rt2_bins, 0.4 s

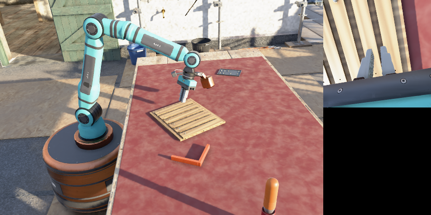R 665 -244 64, -29 -18 -94, -49 87 -1, 15. Base. Camera 611 -1668 832, -4 87 -49, 100 0 -8

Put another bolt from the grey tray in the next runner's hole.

0 158 173 130 131 120 70 220 128 128 128
